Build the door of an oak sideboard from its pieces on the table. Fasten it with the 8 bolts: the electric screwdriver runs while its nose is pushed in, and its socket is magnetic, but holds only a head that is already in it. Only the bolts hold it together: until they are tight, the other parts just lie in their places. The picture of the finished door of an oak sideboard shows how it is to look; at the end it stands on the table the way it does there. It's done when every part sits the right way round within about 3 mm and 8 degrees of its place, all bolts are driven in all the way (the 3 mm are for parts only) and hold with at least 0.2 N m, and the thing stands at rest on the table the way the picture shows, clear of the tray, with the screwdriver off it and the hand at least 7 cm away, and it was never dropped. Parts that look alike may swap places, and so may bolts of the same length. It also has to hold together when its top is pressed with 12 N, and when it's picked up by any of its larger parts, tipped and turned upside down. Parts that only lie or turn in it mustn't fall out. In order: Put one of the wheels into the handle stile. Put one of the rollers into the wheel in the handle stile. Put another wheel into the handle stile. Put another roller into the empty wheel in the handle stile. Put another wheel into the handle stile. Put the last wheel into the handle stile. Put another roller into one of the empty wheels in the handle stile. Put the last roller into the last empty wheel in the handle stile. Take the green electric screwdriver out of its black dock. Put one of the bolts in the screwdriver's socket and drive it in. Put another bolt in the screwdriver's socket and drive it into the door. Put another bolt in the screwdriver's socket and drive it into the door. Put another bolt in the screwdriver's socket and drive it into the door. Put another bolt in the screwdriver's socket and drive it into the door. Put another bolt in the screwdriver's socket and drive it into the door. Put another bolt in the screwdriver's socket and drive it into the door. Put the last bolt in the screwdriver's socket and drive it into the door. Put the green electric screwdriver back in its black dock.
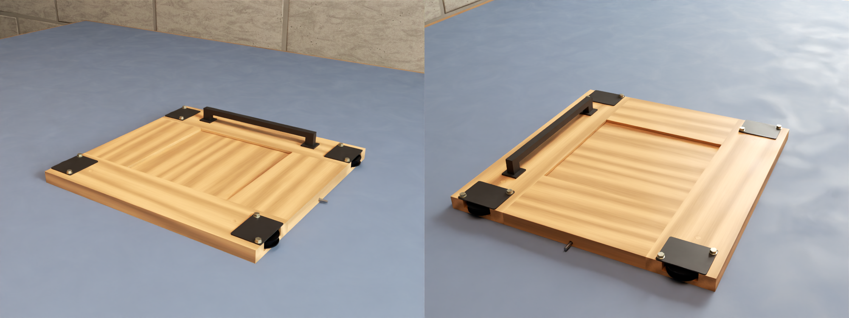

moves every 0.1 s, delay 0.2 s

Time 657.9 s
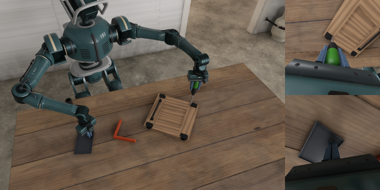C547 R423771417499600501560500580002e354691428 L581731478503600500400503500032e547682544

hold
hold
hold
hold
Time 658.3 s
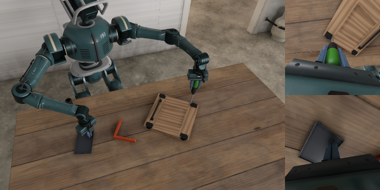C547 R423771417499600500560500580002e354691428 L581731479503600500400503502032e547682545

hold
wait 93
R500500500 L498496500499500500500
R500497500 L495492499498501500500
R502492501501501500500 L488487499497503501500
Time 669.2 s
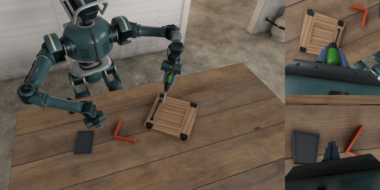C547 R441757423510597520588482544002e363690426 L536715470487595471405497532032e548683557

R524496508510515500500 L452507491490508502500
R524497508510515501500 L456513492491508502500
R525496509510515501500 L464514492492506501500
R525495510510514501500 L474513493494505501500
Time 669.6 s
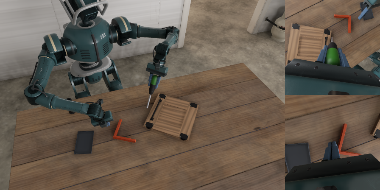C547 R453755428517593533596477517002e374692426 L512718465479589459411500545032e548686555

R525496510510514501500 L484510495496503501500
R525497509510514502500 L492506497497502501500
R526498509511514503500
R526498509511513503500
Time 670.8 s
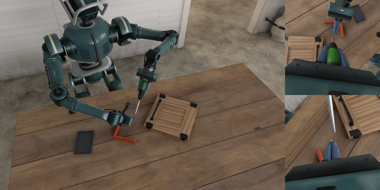C547 R483755439533574559589498454002e398701433 L501724462475584453414503551032e547690553

hold
R500500499
hold
hold
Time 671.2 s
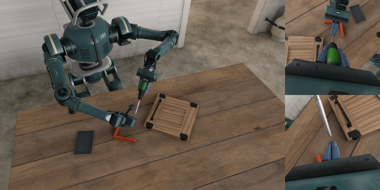C547 R486756440534572561586502449002e401702434 L501724462475584453414503551032e547690553

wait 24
L499500499
L498500497
L497500495
L497500495
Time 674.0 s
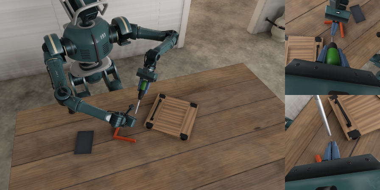C547 R486756440534572560586502449002e401702434 L501724461475584453414503551032e547690553

L497501496
L498502496
L498502497
L499502498
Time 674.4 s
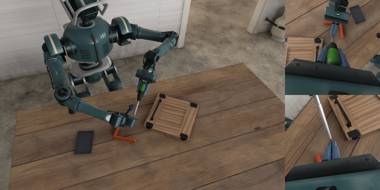C547 R486756440534572560586502449002e401702434 L500724459475584453414503551032e547690550

L499502499
L499502499
R500499500
hold
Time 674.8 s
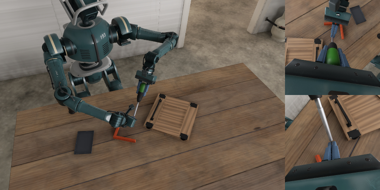C547 R486756440534572560586502449002e401702434 L499725458475584452414503551032e547691549

L499500500500500500500
hold
hold
L500500500
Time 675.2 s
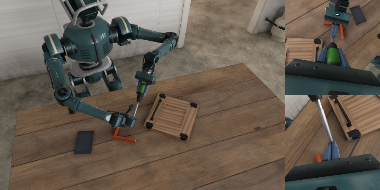C547 R486756440534572560586502449002e401702434 L499726458475584452414504551032e547691549

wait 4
R500500501500500500515
R500500501500500500510
hold
hold
hold
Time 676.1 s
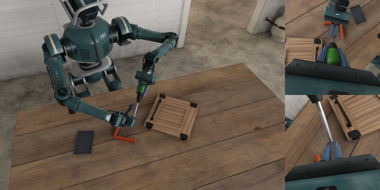C547 R486756440534572560586502449012e401702434 L499726458475585453414503551032e547691549

hold
hold
hold
hold
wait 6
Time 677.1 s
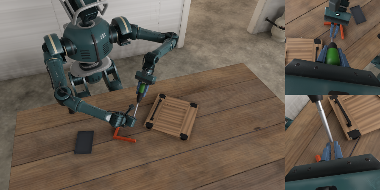C547 R486756440534572560586502449012e401702434 L499726458475584453414503551032e547691549

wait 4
R500499499 L500498501
R499498498500500500538 L501496502
R496495497 L503492504
R491492495 L505489507501499500500
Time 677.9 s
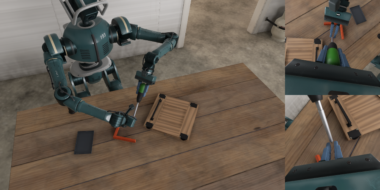C547 R486756440534572560586502449012e401702434 L499726458475584453414503551032e547691549

R484486493 L511486509502498500500
R478479493 L519483510503497500500
R472476494 L527483511505495500500
R467476495e463486488 L534485511507493500500
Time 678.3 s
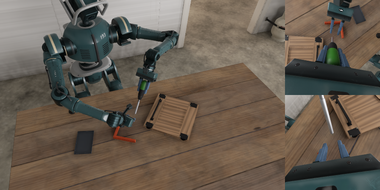C547 R482752438534572560586502449039e396700432 L502722461476585454413503550032e547689552

R463477496 L541488510508492500500e501488509
R460476498 L545492511509492500500
R461478500 L547495512508491499500
R466486502 L546499511508491499500
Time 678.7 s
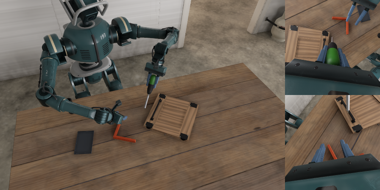C547 R466740435535572560586502449050e375692426 L519715467480590462408497540032e548683557

R474491502 L546500510508491499500
R483494501 L545501510508491498500
R490497501 L546502509508491498500
L546504506508491498500
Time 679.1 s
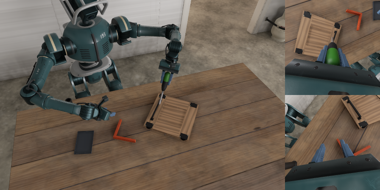C547 R453735436535572560586501449050e365691426 L537714471485594470404494528032e548683559

R500500500 L546506505508490497500
L545507507508490497500
L544508508507491497500
L544511508507491497500
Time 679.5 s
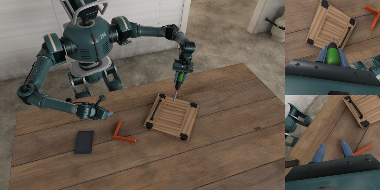C547 R451734436534572560586502449050e363690426 L559716475492598482401494511032e548681554

L544514507507490497500
L543517506507490496500
L537518505506492496500
L530518504505493496500
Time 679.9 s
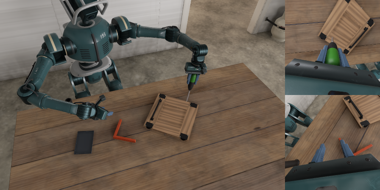C547 R451734436534572560586502449050e363690426 L579722479498600492400497496032e547681546

L521516502504494497500
L512512500503496498500
L505507499
hold
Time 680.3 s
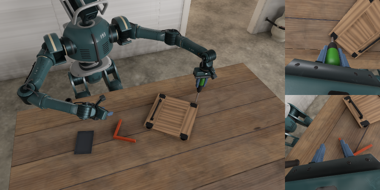C547 R451734436534572560586502449050e363690426 L590729481502600499401501487032e546682541

hold
hold
hold
hold
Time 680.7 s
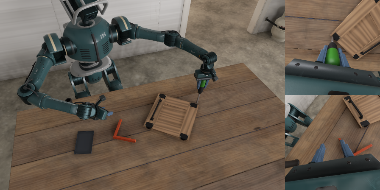C547 R451734436534572560586502449050e363690426 L591731480503600500401503485032e545682539

hold
hold
hold
hold
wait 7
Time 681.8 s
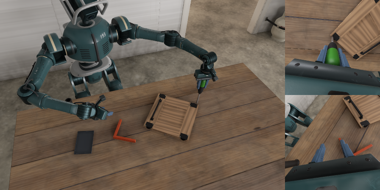C547 R451734436534572560586502449050e363690426 L591731480503600500401503485032e545682539

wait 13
L501500499
L502501499
L501502498
L501502498
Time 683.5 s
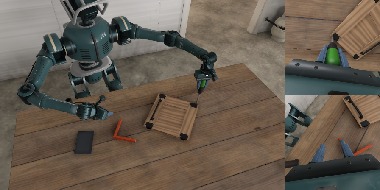C547 R451734436534572560586502449050e363690426 L591731480503600500401503485032e545682539

L500502498
L500502499
L500502500
L500502501
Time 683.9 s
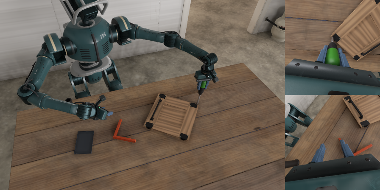C547 R451734436534572560586502449050e363690426 L592732479503600500401503485032e545683537

L499502501
L500501500
L500500500
L500500500
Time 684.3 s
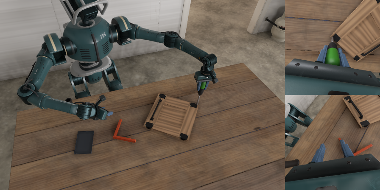C547 R451734436534572560586502449050e363690426 L592733480503600500401503485032e545683538

L500500500
hold
hold
hold
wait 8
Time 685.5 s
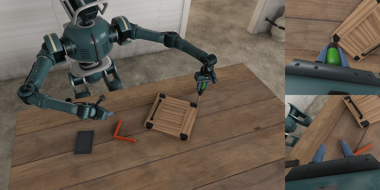C547 R451734436534572560586502449050e363690426 L592734479503600500401503485032e545683537

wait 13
L500500499
L500501497
L500501496
hold
L501502499
L500503501
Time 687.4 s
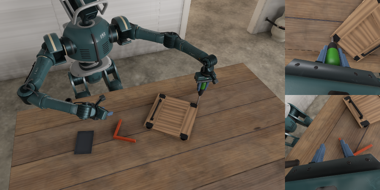C547 R451734436534572560586502449050e363690426 L592734479503600501401503485032e544683536

L500505502
R500500500 L500506502
L501507501
L501507501
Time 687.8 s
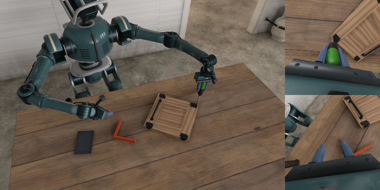C547 R451734436534572560586502449050e363690426 L592734479503600500401503485032e545683537

L501507500
hold
L501507500
hold
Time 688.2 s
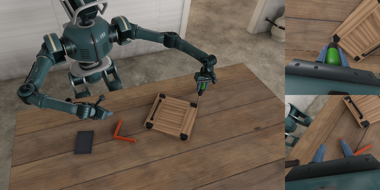C547 R451734436534572560586502449050e363690426 L592735480503600500401503485032e545684537

L501507500
hold
L500507500
hold
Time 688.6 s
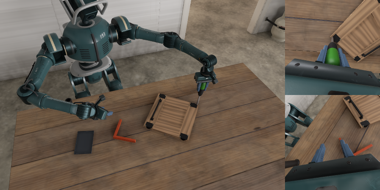C547 R451734436534572560586502449050e363690426 L592735479503600500401503485032e545684537

hold
L501507500
hold
hold
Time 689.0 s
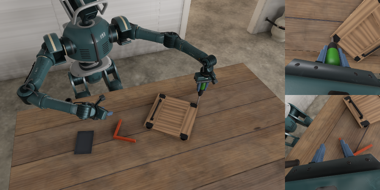C547 R451734436534572560586502449050e363690426 L592735479503600500401503485032e545684537

hold
L501507500
L501508500
L500508500
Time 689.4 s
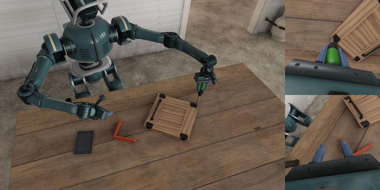C547 R451734436534572560586502449050e363690426 L592735479503600500401503485032e545684537

hold
hold
L501509501
hold
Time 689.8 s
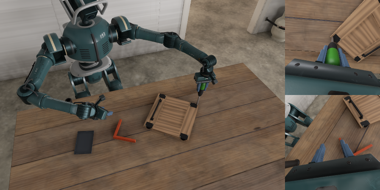C547 R451734436534572560586502449050e363690426 L592735479503600500401503485032e545684537

L500509500
hold
hold
hold
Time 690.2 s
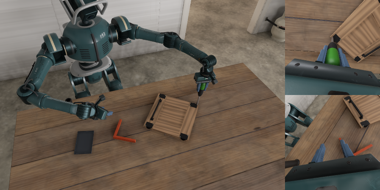C547 R451734436534572560586502449050e363690426 L592735479503600500401503485032e545684537

hold
hold
hold
hold
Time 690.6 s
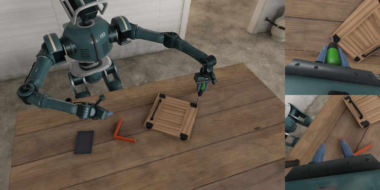C547 R451734436534572560586502449050e363690426 L592735479503600500401503484032e545684537

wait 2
L500506500
L500502500500499501500
L500499500500497501500
L500499500500497500500
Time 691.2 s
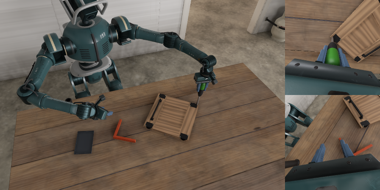C547 R451734436534572560586502449050e363690426 L592735479503600500401503484032e545684537

L500499500500498500500
L500498500
L500497500
L500495500
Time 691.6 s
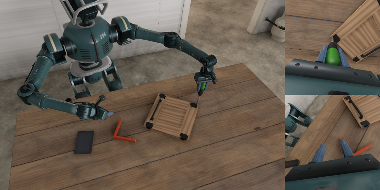C547 R451734436534572560586502449050e363690426 L592734479503600500402503481032e545684537

L500492500
L500490501500501500500
L499492503500502500500
L499494504500503500500
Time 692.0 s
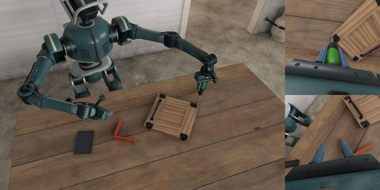C547 R451734436534572560586502449050e363690426 L592732479503600500402503482032e545683537

L499496504
L500498502500501500500
hold
hold
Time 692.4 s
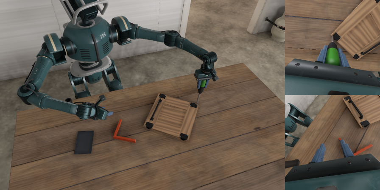C547 R451734436534572560586502449050e363690426 L592730481503600500401503485032e545682539

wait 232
L500496500
L500492500
L499488500
L499486500
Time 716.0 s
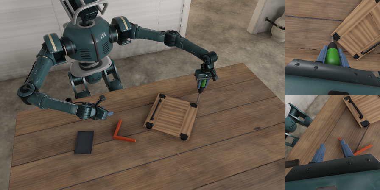C547 R451734436534572560586502449050e363690426 L592730481503600500401503485032e545682539

L500486500
L500488500
L500491501
hold
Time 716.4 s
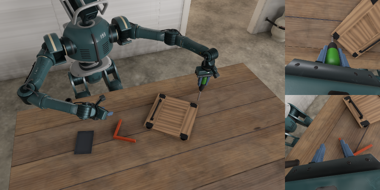C547 R451734436534572560586502449050e363690426 L592724481503600500401503485032e545680538

hold
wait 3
B500499499
B499495496
B497489492
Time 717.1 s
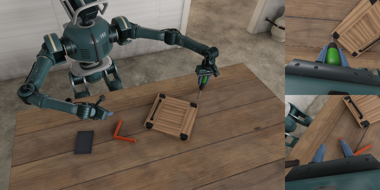C547 R451734436534572560586502449050e363690426 L592723481503600500401503485032e545679538

B496483488
B495477484
B494473481
B492469478
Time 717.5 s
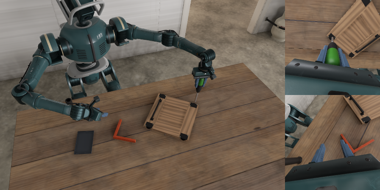C547 R443734434536572559584502447050e356690426 L584723474503600500401503488032e541679534

B492467476
B492466475
B492466475
B492467476
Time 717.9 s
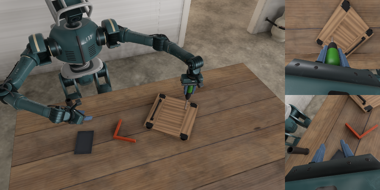C547 R421734428540572556581502441050e335690427 L565723459503600500400503495032e527679522

B492468478
B493472480
B494476482
B495480485
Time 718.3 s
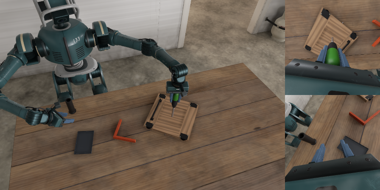C547 R396734424544572553576502435050e308690430 L542723443503600500400503503032e507679508

B497486490
B499492495
R501500500500500500500
hold
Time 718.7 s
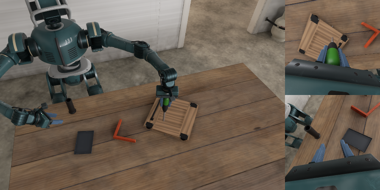C547 R386734422546572552573502432050e298690431 L533723437503600500400503506032e500679503

hold
hold
hold
hold
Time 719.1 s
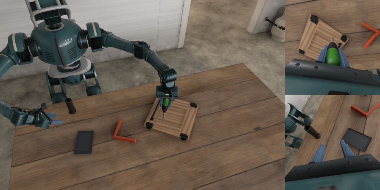C547 R386734422546572552573502432050e297690431 L533723437503600500400503506032e499679503

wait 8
R499500500 L499498500
R497498499499500502500 L495494501500501500500
R493496498497501504500 L488489503500503500500
R486494497494502506500 L479485505500505500500
R479494495493502508500 L470482505500507500500
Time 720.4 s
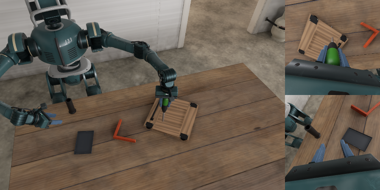C547 R385734422545573551573502432050e297690431 L532722437503600500400503507032e500679503

R474494492491503511500 L461482506500509500500
R471495491490503513500 L456484508500509501500
R470496491489503513500 L454485511500509501500
R470498490489503512500 L453486513501510501500
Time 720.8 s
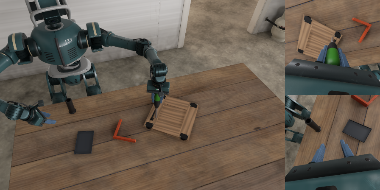C547 R377731420537583541571504429050e292684432 L519715439504600499402504517032e502678509

R470500489488503512500 L452489513501510500500
R470502489488504513500 L451491510500510500500e501492505
R470503490489504512500e489489506 L450492508500510501500
R471504491489503511500 L449492508501509501500
